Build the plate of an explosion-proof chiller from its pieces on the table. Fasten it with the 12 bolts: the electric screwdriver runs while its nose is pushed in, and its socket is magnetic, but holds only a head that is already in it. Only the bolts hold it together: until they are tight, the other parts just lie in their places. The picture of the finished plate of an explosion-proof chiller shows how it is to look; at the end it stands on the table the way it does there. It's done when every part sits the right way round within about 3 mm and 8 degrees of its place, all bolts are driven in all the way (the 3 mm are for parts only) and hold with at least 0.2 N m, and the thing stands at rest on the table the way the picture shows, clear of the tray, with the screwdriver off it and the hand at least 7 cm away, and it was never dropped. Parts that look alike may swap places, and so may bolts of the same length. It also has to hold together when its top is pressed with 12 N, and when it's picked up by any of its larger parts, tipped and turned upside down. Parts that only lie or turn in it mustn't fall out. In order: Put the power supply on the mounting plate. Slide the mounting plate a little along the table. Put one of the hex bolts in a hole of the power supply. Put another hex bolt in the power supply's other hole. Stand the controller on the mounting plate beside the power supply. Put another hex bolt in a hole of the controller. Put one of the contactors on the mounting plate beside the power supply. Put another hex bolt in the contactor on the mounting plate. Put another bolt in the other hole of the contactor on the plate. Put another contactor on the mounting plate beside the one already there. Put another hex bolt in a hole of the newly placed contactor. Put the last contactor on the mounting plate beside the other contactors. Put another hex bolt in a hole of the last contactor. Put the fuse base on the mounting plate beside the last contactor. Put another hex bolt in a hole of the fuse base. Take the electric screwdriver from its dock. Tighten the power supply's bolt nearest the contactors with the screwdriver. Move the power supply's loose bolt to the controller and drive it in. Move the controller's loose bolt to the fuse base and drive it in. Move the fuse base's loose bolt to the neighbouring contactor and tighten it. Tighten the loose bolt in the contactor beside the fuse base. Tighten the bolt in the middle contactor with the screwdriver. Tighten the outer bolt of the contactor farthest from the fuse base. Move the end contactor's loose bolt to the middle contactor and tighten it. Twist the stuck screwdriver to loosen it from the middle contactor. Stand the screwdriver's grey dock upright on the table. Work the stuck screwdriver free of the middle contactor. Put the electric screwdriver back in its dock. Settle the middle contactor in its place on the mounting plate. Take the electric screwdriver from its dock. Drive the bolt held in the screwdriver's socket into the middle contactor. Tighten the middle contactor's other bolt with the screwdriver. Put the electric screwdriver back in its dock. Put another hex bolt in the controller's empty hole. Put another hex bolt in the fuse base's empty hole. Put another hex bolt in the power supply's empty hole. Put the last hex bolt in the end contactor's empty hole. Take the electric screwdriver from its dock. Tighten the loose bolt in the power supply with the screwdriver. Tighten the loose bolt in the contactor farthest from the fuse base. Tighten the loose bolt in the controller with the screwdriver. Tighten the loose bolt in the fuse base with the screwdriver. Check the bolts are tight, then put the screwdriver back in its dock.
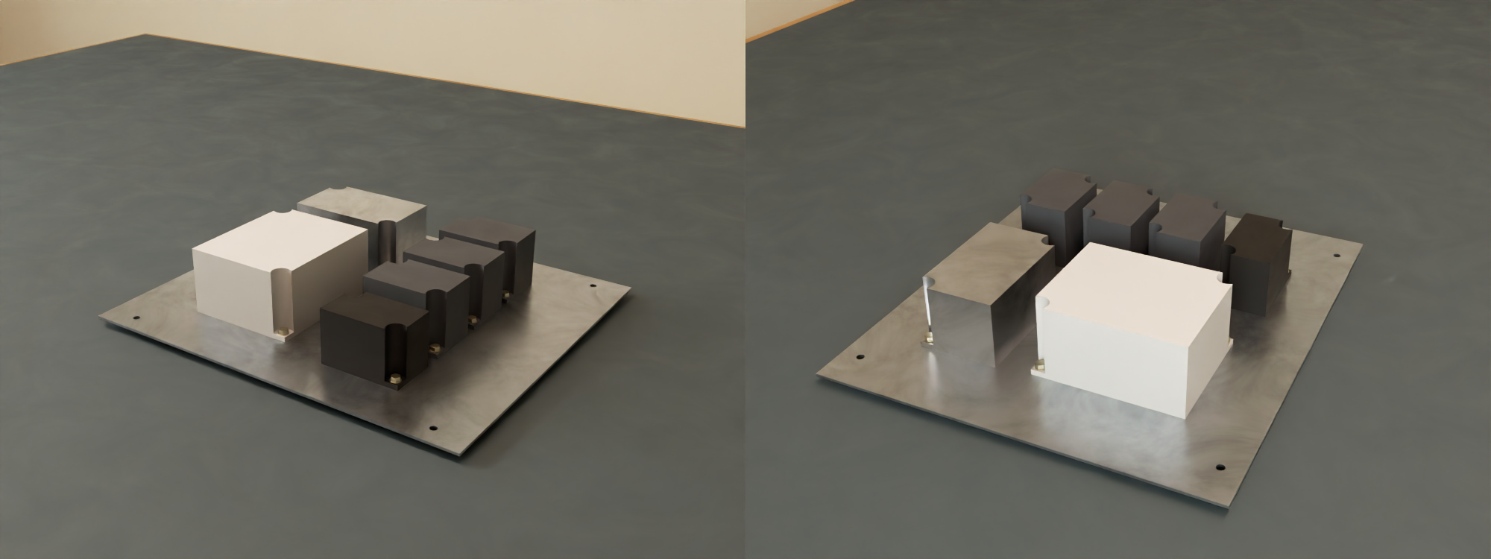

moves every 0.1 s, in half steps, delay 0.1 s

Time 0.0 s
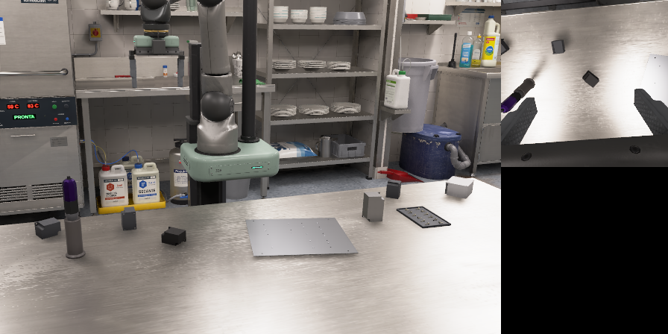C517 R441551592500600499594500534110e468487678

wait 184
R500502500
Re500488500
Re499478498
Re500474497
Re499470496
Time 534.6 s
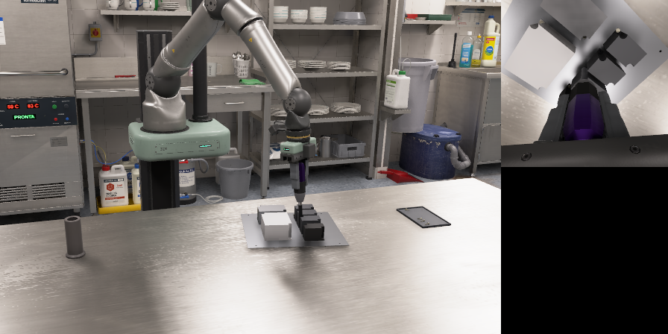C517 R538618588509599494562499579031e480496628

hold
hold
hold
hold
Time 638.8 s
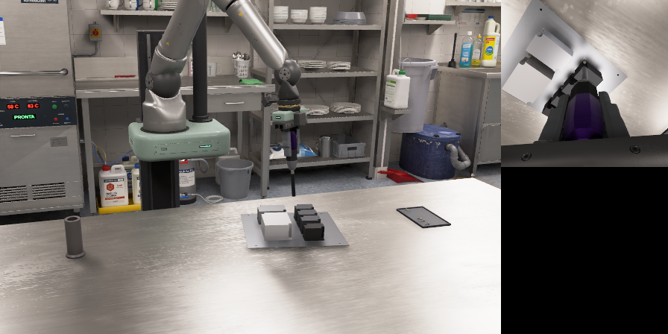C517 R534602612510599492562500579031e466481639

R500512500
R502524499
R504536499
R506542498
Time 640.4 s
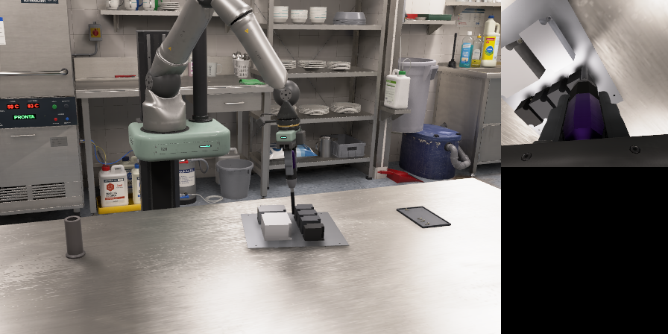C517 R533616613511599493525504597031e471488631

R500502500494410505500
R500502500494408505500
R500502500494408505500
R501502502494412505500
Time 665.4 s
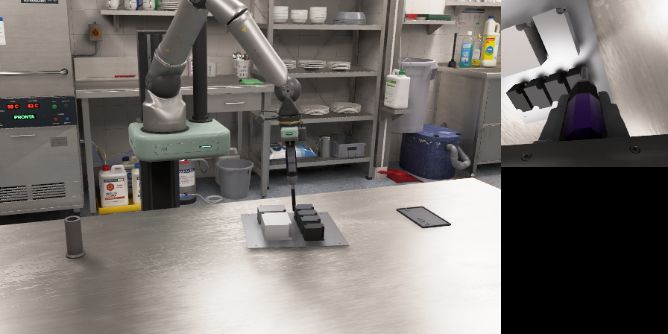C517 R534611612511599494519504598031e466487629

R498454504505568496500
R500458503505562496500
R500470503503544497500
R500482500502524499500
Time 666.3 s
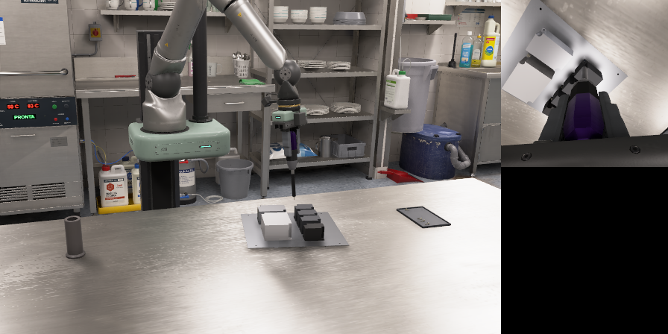C517 R534602612511599492562500579031e465481637

hold
hold
hold
hold
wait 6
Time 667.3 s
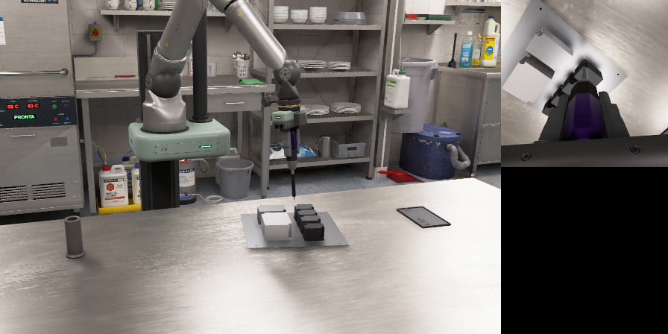C517 R534602612511599492562500579031e465481637

hold
hold
hold
hold
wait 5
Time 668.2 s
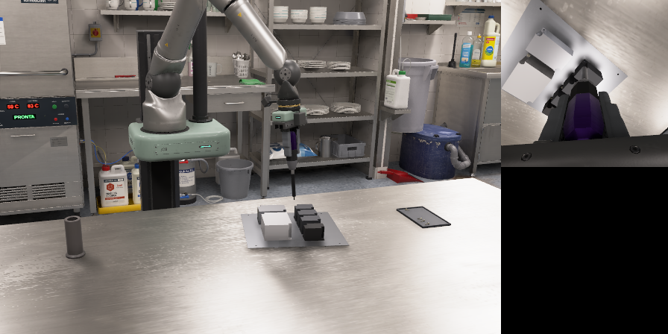C517 R534602612511599492562500579031e465481637

hold
hold
hold
hold
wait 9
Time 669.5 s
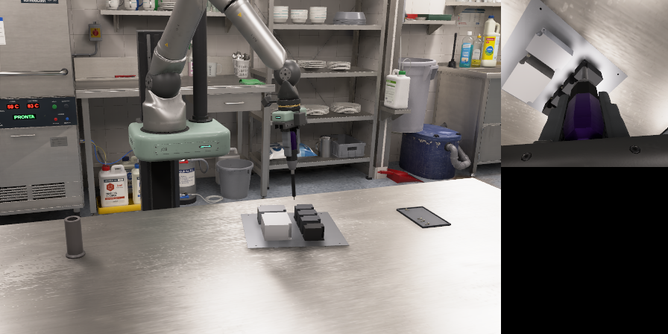C517 R534602612511599492562500579031e465481637

hold
hold
hold
hold
hold
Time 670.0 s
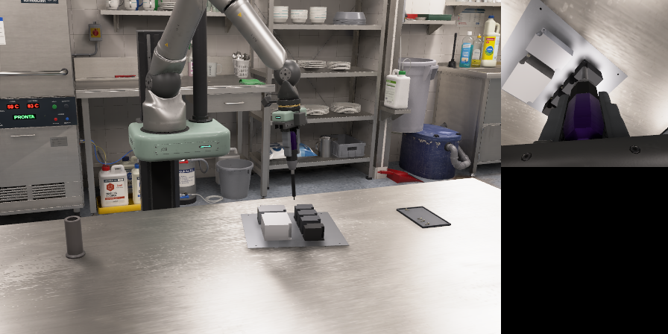C517 R534602612511599492562500579031e465481637

hold
hold
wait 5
R500498497
R500498487
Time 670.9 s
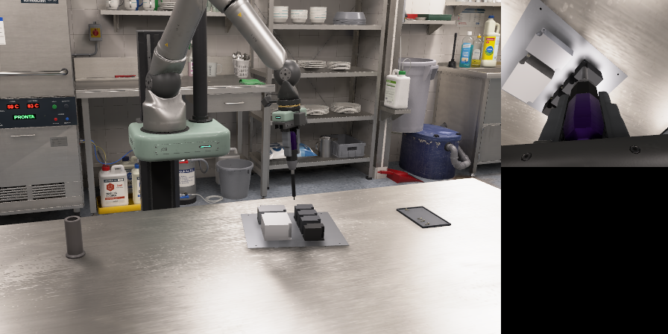C517 R534602612511599492562500579031e465481637

R501498473
R503498461
R505498459
R506498466
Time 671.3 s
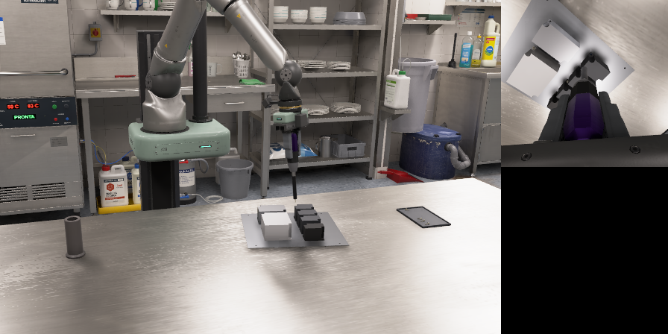C517 R534602604511599492562500579031e464484633

R503498476
R500498487
hold
hold
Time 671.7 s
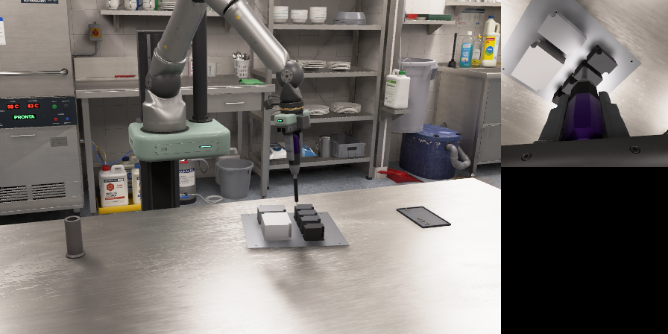C517 R535602601511599492562500579031e465485631

hold
hold
hold
hold
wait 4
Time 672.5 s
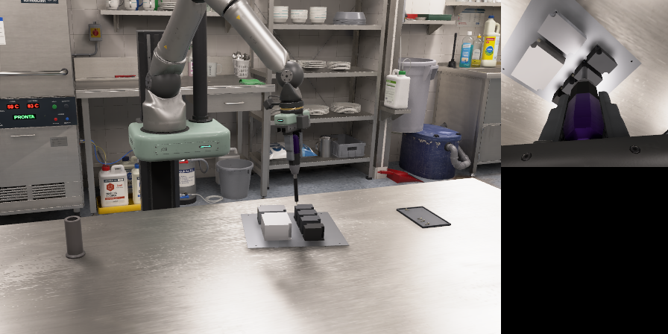C517 R535601601511599492562500579031e465484631

hold
hold
hold
hold
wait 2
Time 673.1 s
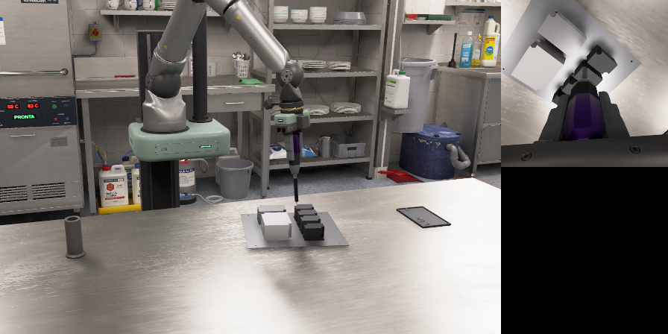C517 R535601601511599492562500579031e465484631

hold
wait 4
R500506500
R502518499
R502532499
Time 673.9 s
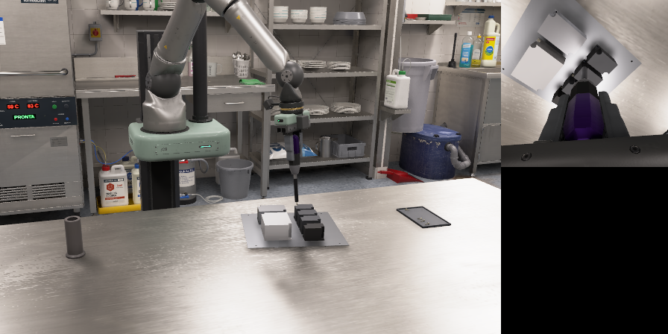C517 R535602601511599492562500579031e465485631

R500542497
R503540497
R506532498
R504522499
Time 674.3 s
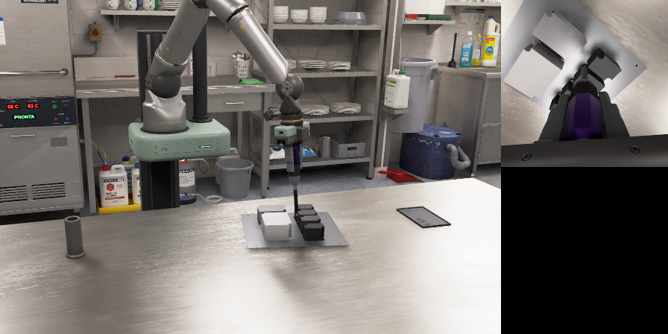C517 R535611600511599492562500579031e469489628

R502512499
R500506500
R500504500
R502504499
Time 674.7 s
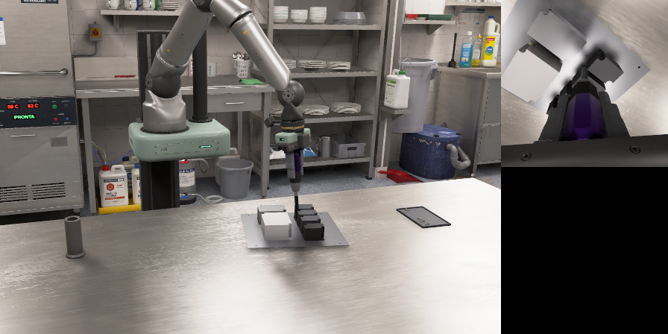C517 R536615600511599492562500579031e471491627

hold
R500500500
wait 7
R502498499
R503500497501500502500
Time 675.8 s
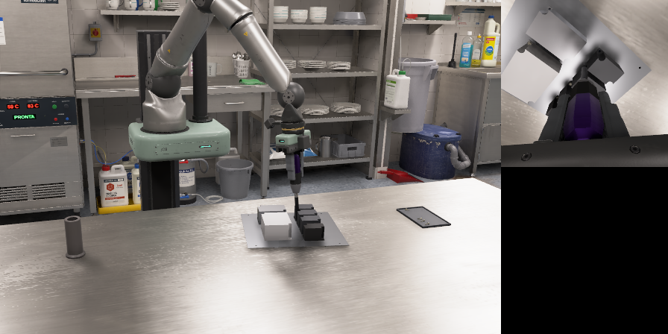C517 R536616600511599492562500579031e471492626

hold
R502502499501500502500
R502502499
R502504499501500502500
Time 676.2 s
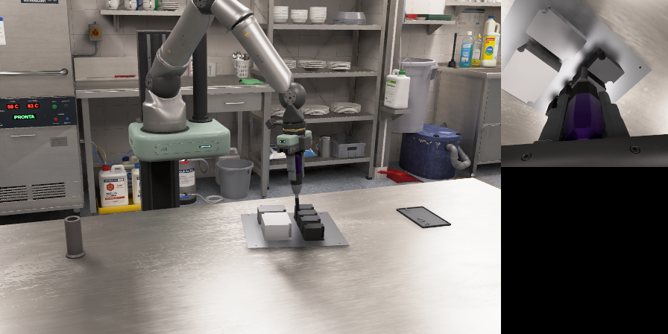C517 R537616600510599493562500579031e472493626

hold
R499506498
R499508498
hold
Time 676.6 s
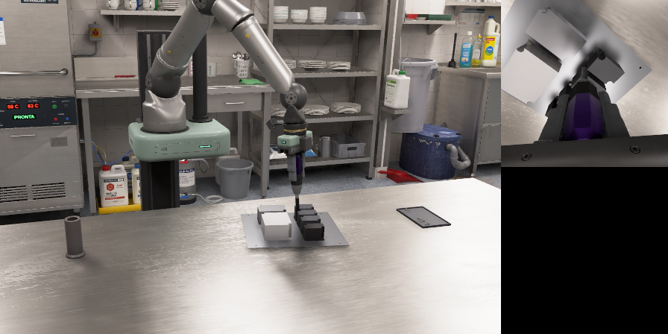C517 R537616599509599494562499579031e472493625

R500508500
R500508500
R500508500
hold
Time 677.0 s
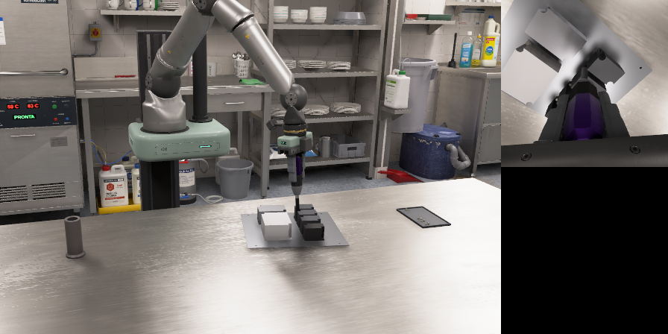C517 R537617599509599494562499579031e473493625

R499508498
hold
hold
hold
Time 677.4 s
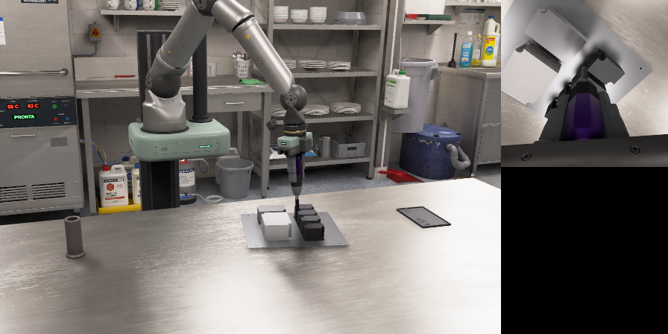C517 R537617599509599494562499579031e472494625

hold
R499506498
hold
hold
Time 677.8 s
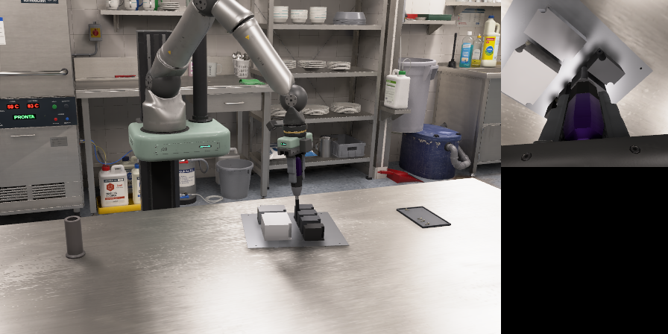C517 R537617599509599494562499579031e473494624

hold
R499506498
hold
R499508498
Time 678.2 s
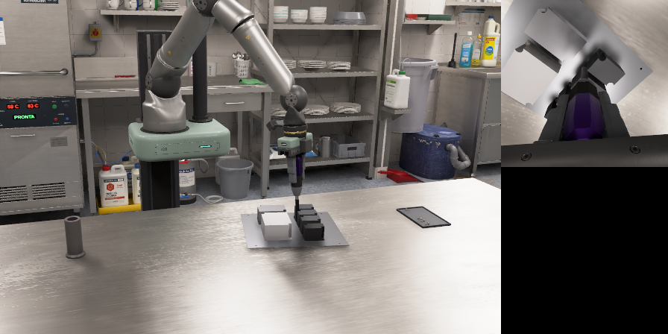C517 R537617599509599494561499579031e473494624

hold
hold
hold
R500508500
